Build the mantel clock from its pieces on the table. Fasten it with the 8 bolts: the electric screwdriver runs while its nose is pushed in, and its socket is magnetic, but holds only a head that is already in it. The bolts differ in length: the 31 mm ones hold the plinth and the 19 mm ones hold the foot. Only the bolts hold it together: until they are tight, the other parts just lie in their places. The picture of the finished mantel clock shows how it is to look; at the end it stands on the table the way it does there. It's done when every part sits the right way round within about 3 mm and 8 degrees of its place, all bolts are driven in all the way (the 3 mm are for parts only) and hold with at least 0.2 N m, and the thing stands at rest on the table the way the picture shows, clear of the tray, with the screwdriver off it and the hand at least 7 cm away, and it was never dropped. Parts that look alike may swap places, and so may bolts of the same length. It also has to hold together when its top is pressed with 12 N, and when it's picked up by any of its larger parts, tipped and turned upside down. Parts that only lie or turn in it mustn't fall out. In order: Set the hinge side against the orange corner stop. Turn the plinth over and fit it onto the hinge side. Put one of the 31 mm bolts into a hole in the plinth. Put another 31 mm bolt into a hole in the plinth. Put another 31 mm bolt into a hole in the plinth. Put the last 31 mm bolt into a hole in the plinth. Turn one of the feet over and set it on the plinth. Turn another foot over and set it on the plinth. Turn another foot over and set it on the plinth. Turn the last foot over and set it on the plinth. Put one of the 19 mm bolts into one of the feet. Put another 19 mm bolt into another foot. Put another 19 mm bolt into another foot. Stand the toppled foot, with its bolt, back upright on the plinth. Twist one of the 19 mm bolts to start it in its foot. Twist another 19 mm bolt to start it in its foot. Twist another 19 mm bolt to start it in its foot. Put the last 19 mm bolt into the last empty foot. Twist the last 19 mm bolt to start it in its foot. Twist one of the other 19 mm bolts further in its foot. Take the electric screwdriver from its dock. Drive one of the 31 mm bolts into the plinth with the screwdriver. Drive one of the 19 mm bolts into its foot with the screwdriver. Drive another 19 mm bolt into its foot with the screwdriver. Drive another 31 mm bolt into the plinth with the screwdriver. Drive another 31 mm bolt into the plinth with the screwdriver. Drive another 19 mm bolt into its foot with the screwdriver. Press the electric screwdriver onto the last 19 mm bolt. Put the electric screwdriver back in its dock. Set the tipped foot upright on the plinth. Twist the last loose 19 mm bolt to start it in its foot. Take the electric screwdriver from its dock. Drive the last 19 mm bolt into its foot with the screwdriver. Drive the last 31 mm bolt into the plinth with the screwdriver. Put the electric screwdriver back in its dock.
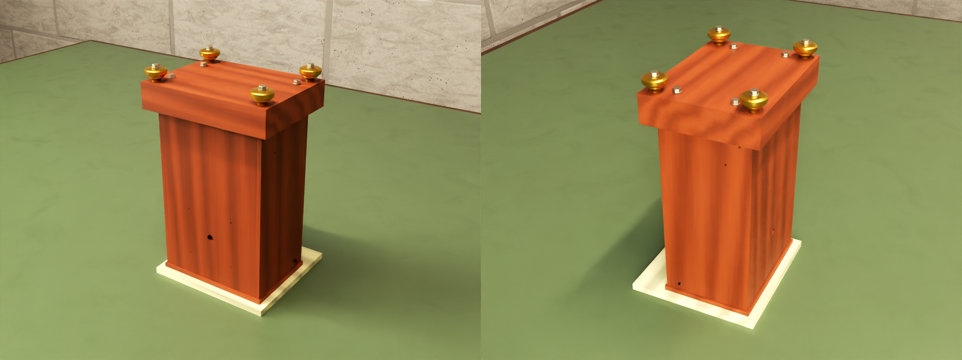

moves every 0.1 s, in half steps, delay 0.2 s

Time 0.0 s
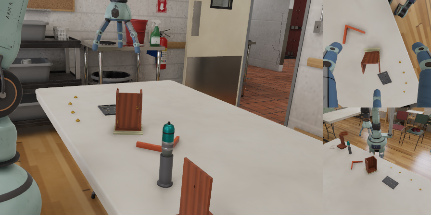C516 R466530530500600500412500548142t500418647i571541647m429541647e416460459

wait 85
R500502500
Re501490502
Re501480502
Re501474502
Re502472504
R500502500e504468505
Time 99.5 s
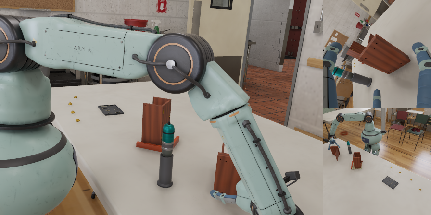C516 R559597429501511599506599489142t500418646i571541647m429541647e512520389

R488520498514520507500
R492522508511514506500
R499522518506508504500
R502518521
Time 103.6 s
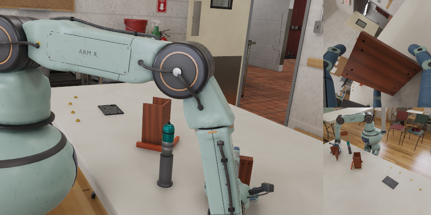C516 R558603445523500597500600500130t500427647i563536647m437536647e515523397

Rt500503500i496498500
Rt500503500i496498500m504498500
Rt500503500i496497500m504498500
Rt500503500i496497500m504497500
Rt500503500i496497500m504497500
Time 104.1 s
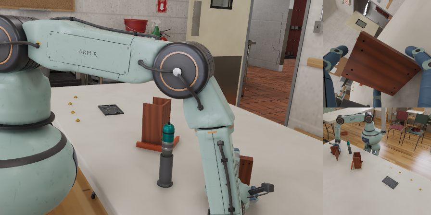C516 R558603445523500597500600500120t500431647i558534647m442533647e515523397

Rt500503500i496498500m504497500
Rt500503500i495498500m501500500
Rt500504500i495498500
Rt500504500i499500500
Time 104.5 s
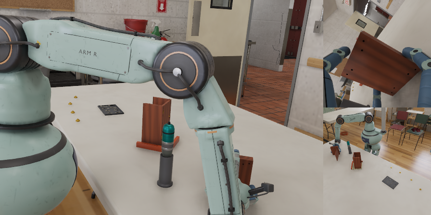C516 R558603445523500597500600500111t500435647i554531646m445531646e515523397

Rt500504500i501500500
Rt500504500
Rt500508501i487492501m513493501
Rt500520499i471483497m529484498
Rt500532496i458476490m543476491
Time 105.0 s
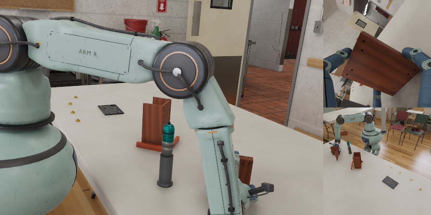C516 R558603445523500597500600500107t500439647i553530647m445531646e515523397

Rt500532496i458478490
Ri458481490m542479491
hold
Ri458482490
hold
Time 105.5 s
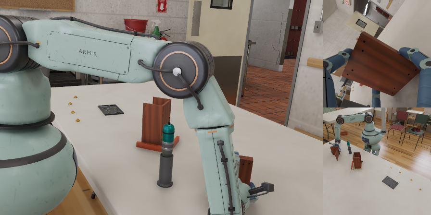C516 R558603445523499597501600500101t500442647i551526646m447527647e515523397

Rm542481491
Ri458482490
Ri458483490m543481491
hold
hold
hold
Ri457483490
hold
Rm543482491
hold
Ri457484490
hold
Rm544482491
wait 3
Rt500529496
hold
Ri456484490
hold
hold
R498500501
R498484501m545482491
R499462503m545481490
R501436502m545481490
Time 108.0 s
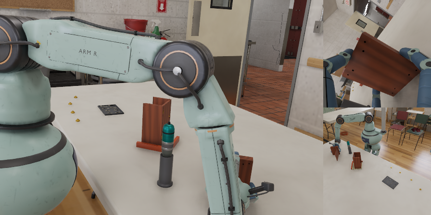C516 R558602445523500597500600500101t500444647i551529647m447529647e515521397

R500418500i456481489
R499406498t500525497
R497402499
R498400501
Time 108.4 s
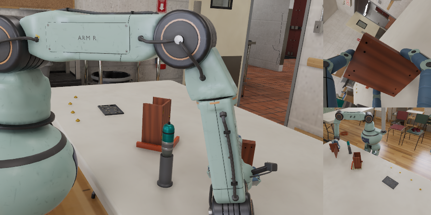C516 R558585445524500597500600500100t500445647i551529647m447530647e514504398

R500400500m545481490
R500402500i455481489
R499406498m546481490
R499420498
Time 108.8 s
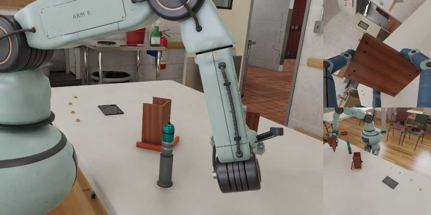C516 R558563445524500597500600500100t500445647i551529647m447530647e509485400

R499436498i456482489m545482490
R500462500t500524497
hold
Rm546482490
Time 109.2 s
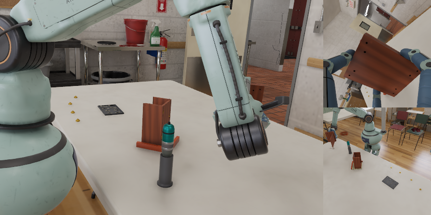C516 R558549445524500597500600500100t500445647i551529647m447530647e504474401

hold
Rt500523497
hold
B500501500
B500504500
B500507500
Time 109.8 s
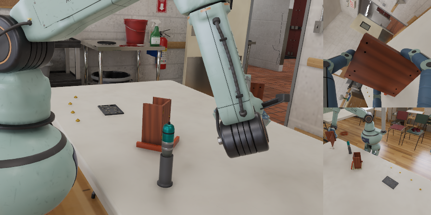C516 R558549445523500597500600500100t500446647i551530646m447530647e504474401

Rt500522497m546482490 B500510500
B500512500
Ri455483489 B501515500
B501517500
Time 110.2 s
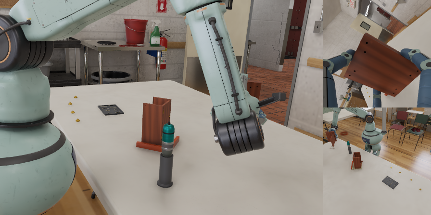C516 R556549449523500597500600500100t500446647i551530646m447530647e502474405

Ri455483490 B500519500
Rm545483491 B500522501
B501524501
Rm546483490 B501526500
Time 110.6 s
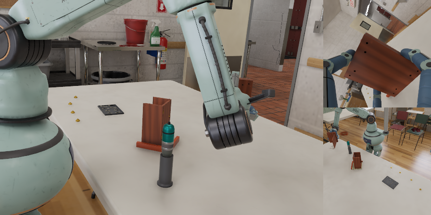C516 R552549456523500597500600500100t500446647i551530647m447531647e498474412

Rt500521497 B500528500
B500530500
Rt500521498m545483491 B501532500
B501534500
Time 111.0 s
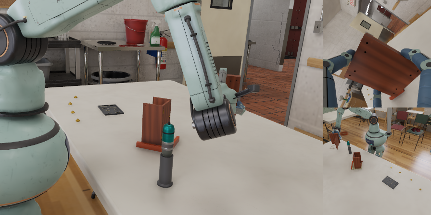C516 R546549467523500597500600500100t500446647i551530647m447531647e492474423

B501534501
Rm546483490 B501536501
Rt500520497i454483489 B501537500
B501538500
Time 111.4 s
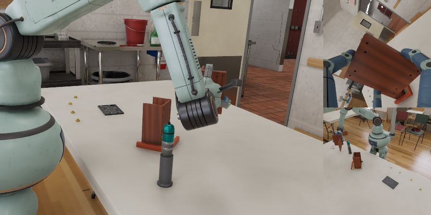C516 R538549481523500597500600500100t500446647i551530647m447531647e484474437

Rm545483491 B501539500
B501539500
Rt500519498i454484490 B500539500
B500539501
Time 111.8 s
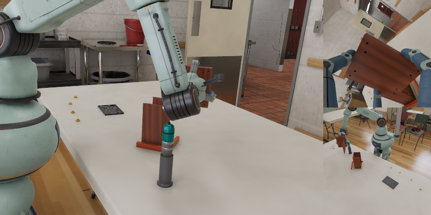C516 R530549496523500597500600500100t500446647i551530647m447531647e476474452

B501539501
B501539500
B501539500
Ri454484489m546484490 B501538500
